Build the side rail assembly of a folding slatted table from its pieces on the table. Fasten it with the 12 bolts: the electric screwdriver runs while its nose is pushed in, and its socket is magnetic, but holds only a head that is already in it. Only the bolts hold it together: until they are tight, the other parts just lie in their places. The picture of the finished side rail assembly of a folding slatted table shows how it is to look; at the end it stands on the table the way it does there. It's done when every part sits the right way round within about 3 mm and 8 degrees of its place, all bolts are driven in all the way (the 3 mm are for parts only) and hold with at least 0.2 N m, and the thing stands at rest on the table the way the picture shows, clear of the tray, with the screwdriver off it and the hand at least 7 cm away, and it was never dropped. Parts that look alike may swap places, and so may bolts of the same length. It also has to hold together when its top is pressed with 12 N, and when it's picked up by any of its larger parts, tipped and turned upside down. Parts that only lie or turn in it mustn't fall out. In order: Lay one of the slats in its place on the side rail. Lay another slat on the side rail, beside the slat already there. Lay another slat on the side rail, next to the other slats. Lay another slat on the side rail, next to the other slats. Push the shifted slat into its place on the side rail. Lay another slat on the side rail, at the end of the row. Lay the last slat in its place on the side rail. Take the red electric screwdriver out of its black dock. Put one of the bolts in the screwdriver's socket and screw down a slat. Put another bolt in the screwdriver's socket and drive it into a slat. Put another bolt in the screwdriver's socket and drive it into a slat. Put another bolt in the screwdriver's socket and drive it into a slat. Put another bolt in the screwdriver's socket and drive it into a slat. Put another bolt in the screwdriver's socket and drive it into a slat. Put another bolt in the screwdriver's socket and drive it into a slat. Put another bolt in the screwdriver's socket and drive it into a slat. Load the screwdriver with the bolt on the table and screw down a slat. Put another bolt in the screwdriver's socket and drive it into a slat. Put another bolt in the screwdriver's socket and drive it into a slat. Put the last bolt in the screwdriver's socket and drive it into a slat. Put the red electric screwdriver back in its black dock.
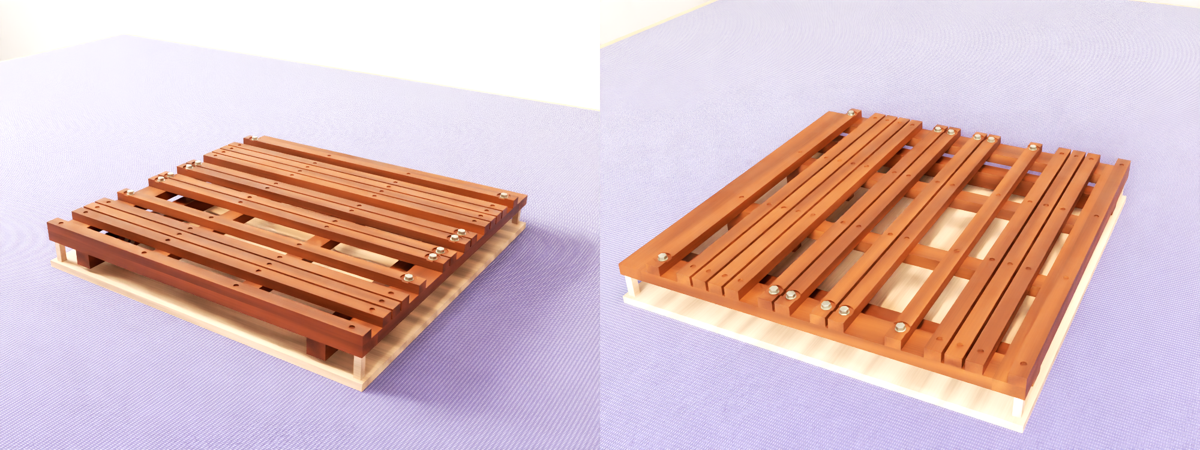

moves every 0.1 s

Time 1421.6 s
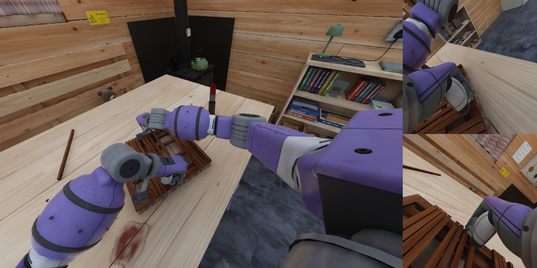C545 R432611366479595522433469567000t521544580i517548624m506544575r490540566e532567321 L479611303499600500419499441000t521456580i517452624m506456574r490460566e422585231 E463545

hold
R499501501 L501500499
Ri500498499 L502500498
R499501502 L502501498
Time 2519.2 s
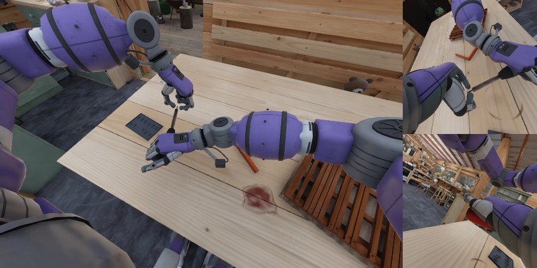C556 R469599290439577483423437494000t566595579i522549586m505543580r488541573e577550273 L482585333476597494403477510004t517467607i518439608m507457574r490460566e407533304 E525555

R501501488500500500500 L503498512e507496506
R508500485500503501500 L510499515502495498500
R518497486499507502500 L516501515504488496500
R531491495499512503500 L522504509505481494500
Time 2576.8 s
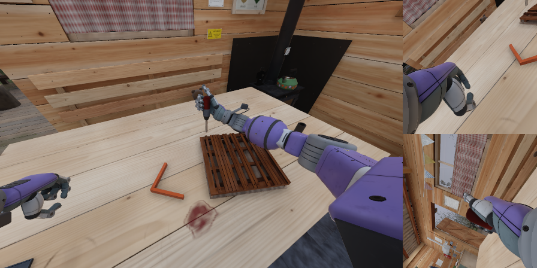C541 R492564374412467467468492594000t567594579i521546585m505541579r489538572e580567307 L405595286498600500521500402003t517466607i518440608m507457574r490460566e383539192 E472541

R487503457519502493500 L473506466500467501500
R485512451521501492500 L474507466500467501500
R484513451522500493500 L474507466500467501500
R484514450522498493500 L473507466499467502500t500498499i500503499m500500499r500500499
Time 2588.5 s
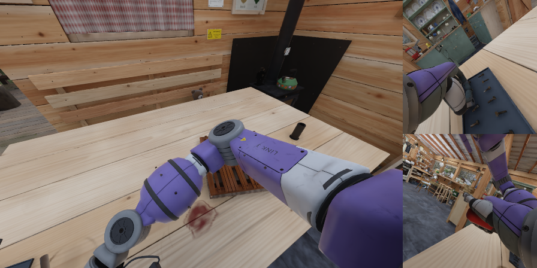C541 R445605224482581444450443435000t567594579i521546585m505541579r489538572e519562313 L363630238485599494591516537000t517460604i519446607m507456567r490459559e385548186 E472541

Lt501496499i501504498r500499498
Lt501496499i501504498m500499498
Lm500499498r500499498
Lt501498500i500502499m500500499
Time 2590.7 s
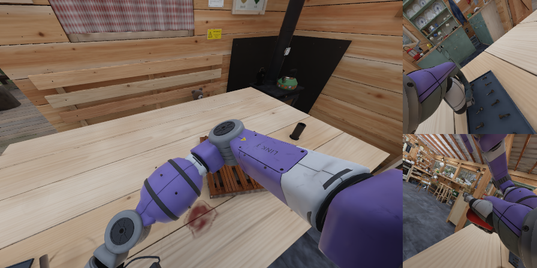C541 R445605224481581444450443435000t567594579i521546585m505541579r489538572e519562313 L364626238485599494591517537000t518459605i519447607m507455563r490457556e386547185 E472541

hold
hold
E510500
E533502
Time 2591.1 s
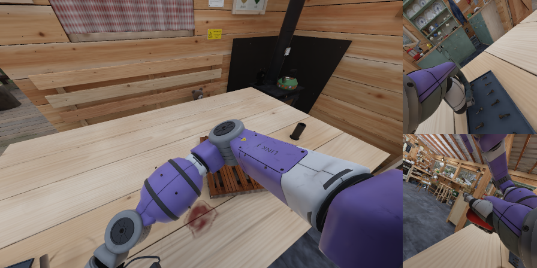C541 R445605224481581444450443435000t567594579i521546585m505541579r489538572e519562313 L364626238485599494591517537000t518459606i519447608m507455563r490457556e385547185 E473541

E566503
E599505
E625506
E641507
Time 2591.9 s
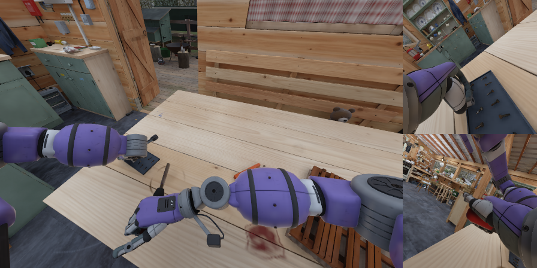C543 R461605271445581479418443497000t567594579i521546585m505541579r489538572e576561270 L419625343485599508587517453000t518459606i519447608m507455563r490457556e392546292 E526544

Lt500495497
hold
hold
hold
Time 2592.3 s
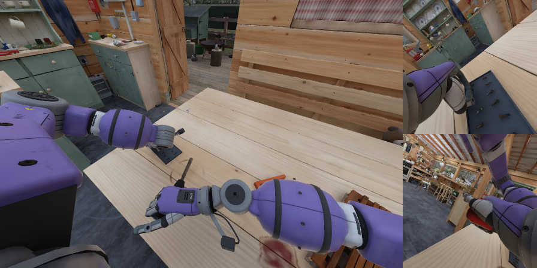C543 R469606281441581492419443515000t567594579i521546585m505541579r489538572e582563255 L444627360488599511574517435000t518459606i519447608m507455563r490457556e407548316 E535544

hold
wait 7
L500497500
L500490501
L501480500499502500500
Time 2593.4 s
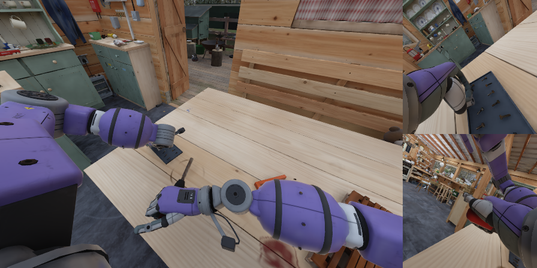C543 R469606281441581492419443515000t567594579i521546585m505541579r489538572e582563254 L445625360488599511574517435000t518459606i519447608m507455563r490457556e407547316 E535544

L504469498499508501500
L510468496497516502500
L516477495496523503500
L520486494495528504500
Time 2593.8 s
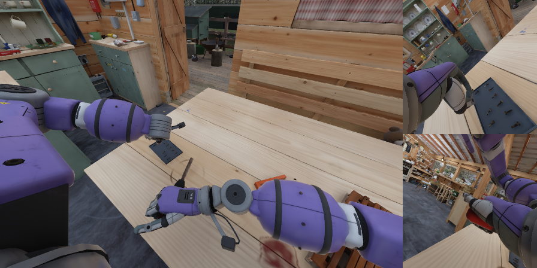C543 R469606281441581492419443515000t567594579i521546585m505541579r489538572e582563254 L448614359487599510562516423000t518459606i519447608m507455563r490457556e402542314 E535544

L521490493495530504500
L521490493494529504500
L520491493494527503500
L519492494495526503500
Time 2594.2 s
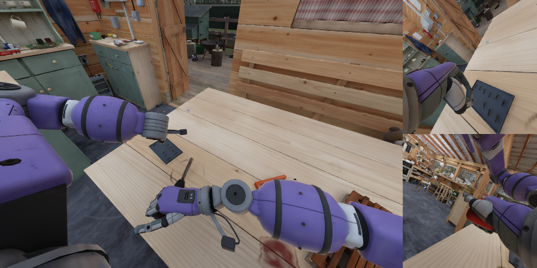C543 R469606281441581492419443515000t567594579i521546585m505541579r489538572e582563254 L457609356485599508520511403000t518459606i519447608m507455563r490457556e400539311 E535544

L519492494495526502500
L517492495495524502500
L516492495495523502500
L515493495495522502500
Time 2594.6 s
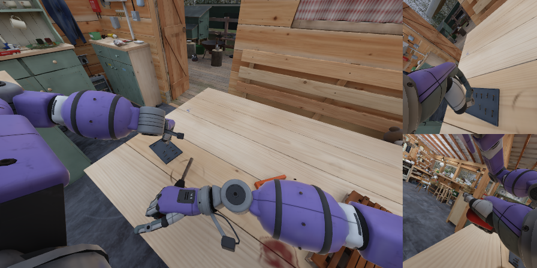C543 R469606281441581492419443515000t567594579i521546585m505541579r489538572e582563254 L464606353483598506484504401000t518459606i519447608m507455563r490457556e398537309 E535544

L516493495495521502500
L515493495496520502500
L515493496496520501500
L513493496495519501500
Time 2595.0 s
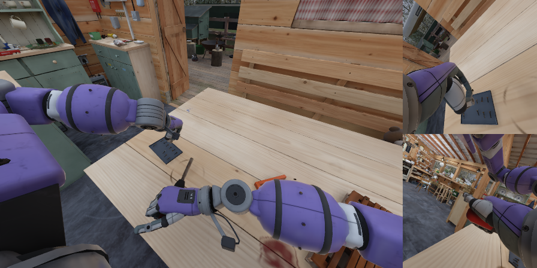C543 R469606281441581492419443515000t567594579i521546585m505541579r489538572e582563254 L470604351481598505459497409000t518459606i519447608m507455563r490457556e397536309 E535544

L512494496495518501500
L512494496496518501500
L512494496496518501500
L512494496496518501500
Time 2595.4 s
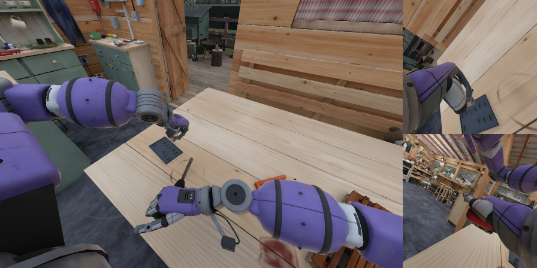C543 R469606281441581492419443515000t567594579i521546585m505541579r489538572e582563254 L476601349481598504434490426000t518459606i519447608m507455563r490457556e397536309 E535544

L513494496496517501500
L512494496495517501500
L512494496495517501500
L512494496496517501500
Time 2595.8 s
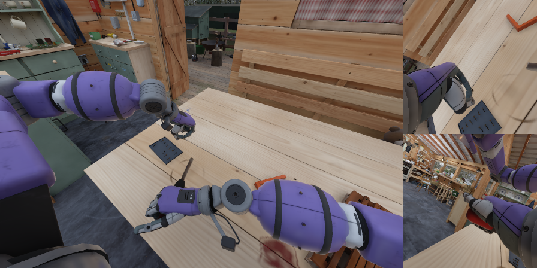C543 R469606281441581492419443515000t567594579i521546585m505541579r489538572e582563254 L481598348480598502417484446000t518459606i519447608m507455563r490457556e400537312 E535544

L512494496496517501500e508499508
L512494496495517501500
L512494496495518501500
L513495495495518501500
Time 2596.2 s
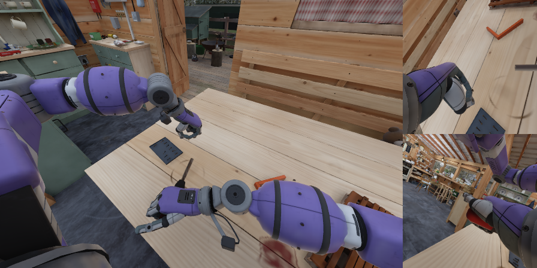C543 R469607281441581492419443515000t567594579i521546585m505541579r489538572e582564254 L486597346478598501407480470000t518459606i519447608m507455563r490457556e404538315 E535544

L513493496495518501500e514500512
L514493496495518501500
L514492496495519501500
L514493495494519501500
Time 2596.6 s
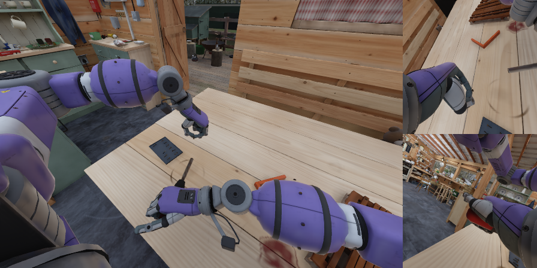C543 R469607281441581492419443515000t567594579i521546585m505541579r489538572e582563254 L492593344477597500403477498000t518459606i519447608m507455563r490457556e410538320 E535544

L514493495494519501500
L513494496495519501500
L511495497496516500500e518499511
L508497498497511500500
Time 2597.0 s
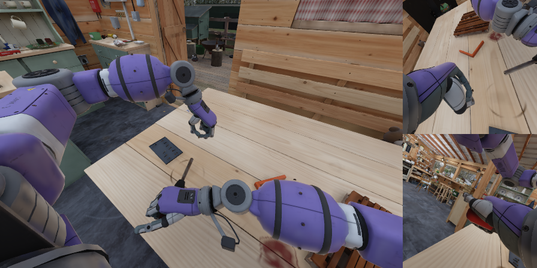C543 R469607281441581492419443515000t567594579i521546585m505541579r489538572e582563254 L497591342476597499406477525000t517459606i519447608m507455563r490457556e418539325 E535544

hold
R500499500
Li501505497
L500500500
hold
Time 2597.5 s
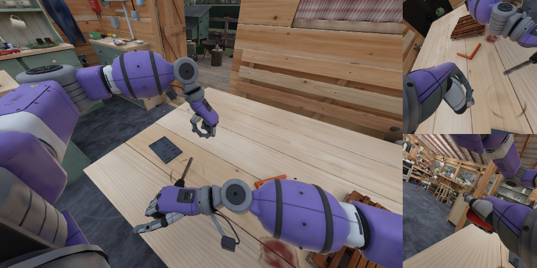C543 R469606281441581492419443515000t567594579i521546585m505541579r489538572e582562255 L498589342476597499407477530000t517459606i519447608m507455563r490457556e420537326 E535544

hold
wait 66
R502499506
R504499513501500499500
R507499523501501498500
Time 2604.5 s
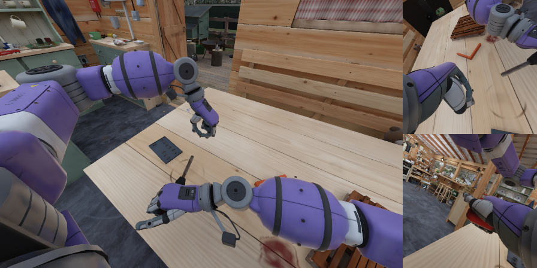C543 R470606283441581492419443515000t567594579i521546585m505541579r489538572e581562255 L498589342476597499407477529000t517459606i519447608m507455563r490457556e420537326 E535544

R509498530502501497500
R510497532502501497500
R509497530502501497500
R507498524
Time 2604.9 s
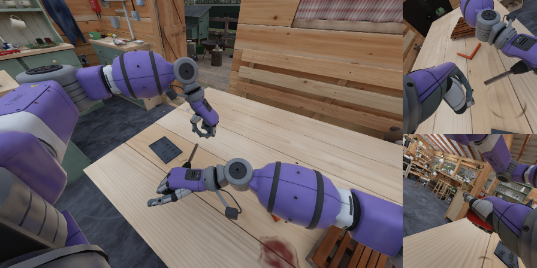C543 R474605296444583495418446515000t567594579i521546585m505541579r489538572e579561257 L498589342476597499407477529000t517459606i519447608m507455563r490457556e420537326 E535544

R505498516
R503499507
hold
R500499500
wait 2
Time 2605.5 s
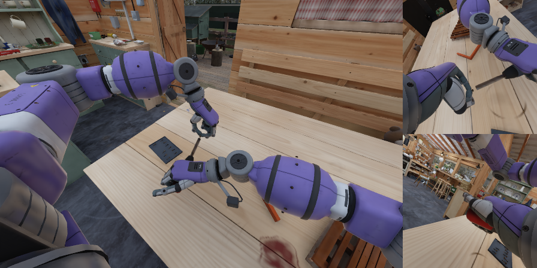C543 R475605300445583495417446515000t567594579i521546585m505541579r489538572e578561258 L498589342476597499407477529000t517459606i519447608m507455563r490457556e420537326 E535544

hold
Lt500494496
hold
hold
hold
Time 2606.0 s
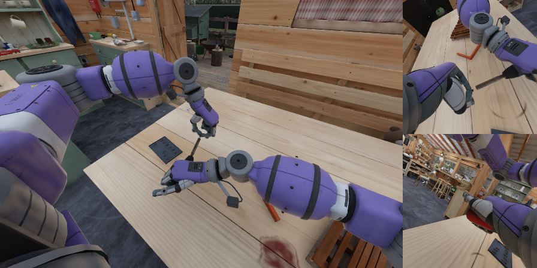C543 R475605300445583495417446515000t567594579i521546585m505541579r489538572e578561258 L498589342476597499407477529000t517459606i519447608m507455563r490457556e420537326 E535544

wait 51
L500500499
L500500497
L499500496
L499500496
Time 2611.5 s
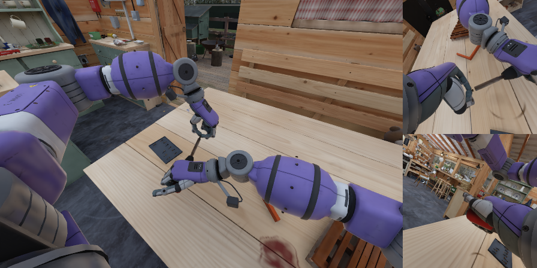C543 R475605300445583495417446515000t567594579i521546585m505541579r489538572e578561258 L498589340476597499407477529000t517459606i519447608m507455563r490457556e419537326 E535544

L500499497
hold
L500500499
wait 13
L500500501
L499500500
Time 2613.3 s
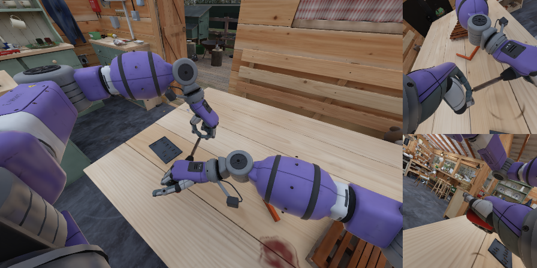C543 R475605300445583495417446515000t567594579i521546585m505541579r489538572e578561258 L498589340476597499407477529000t517459606i519447608m507455563r490457556e419537326 E535544

L499501498
L499501497
hold
hold
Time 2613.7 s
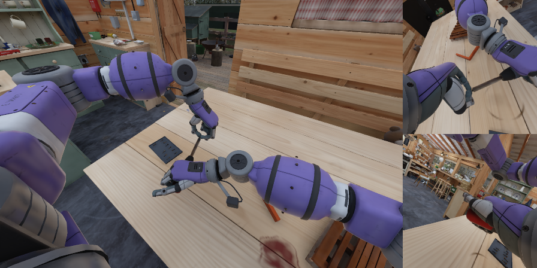C543 R475605300445583495417446515000t567594579i521546585m505541579r489538572e578561258 L498589339476597499407477529000t517459606i519447608m507455563r490457556e418537325 E535544

Lt501495497
hold
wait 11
Lt502494496
L500499500
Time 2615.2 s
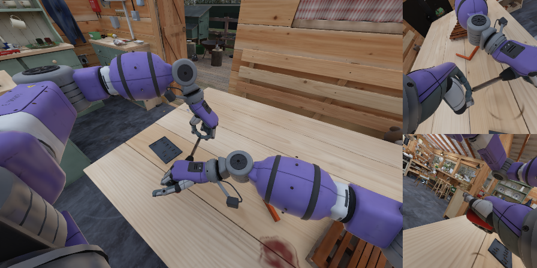C543 R475605300445583495417446515000t567594579i521546585m505541579r489538572e578561258 L498589339476597499407477529000t517459606i519447608m507455563r490457556e419537325 E535544

L500499499
hold
L499500498
Lt501494497
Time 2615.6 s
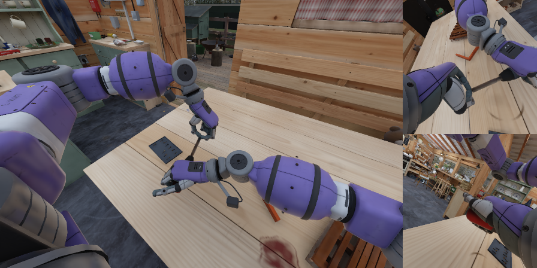C543 R475605300445583495417446515000t567594579i521546585m505541579r489538572e578561258 L498589339476597499407477529000t517459606i519447608m507455563r490457556e418537325 E535544

hold
hold
hold
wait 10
L500500501
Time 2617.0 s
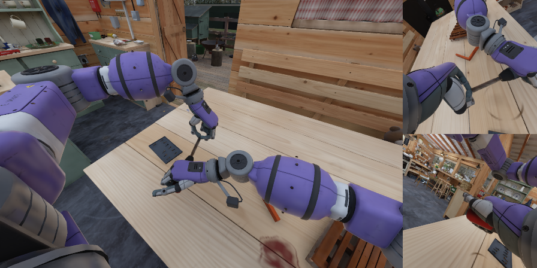C543 R475605300445583495417446515000t567594579i521546585m505541579r489538572e578561258 L497589339476597499407477529000t517459606i519447608m507455563r490457556e418537325 E535544

L501500502
L501500503
L501499503
hold
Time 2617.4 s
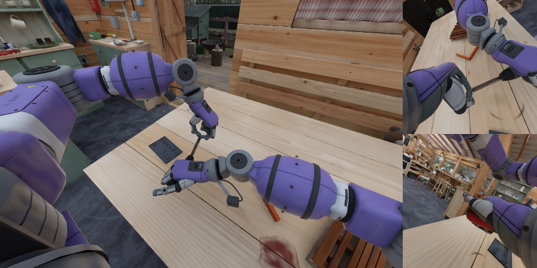C543 R475605301445583495417446515000t567594579i521546585m505541579r489538572e578561258 L498589340476597499407477530000t518459606i519447608m507455563r490457556e419537326 E535544

hold
hold
L500500501
hold
hold
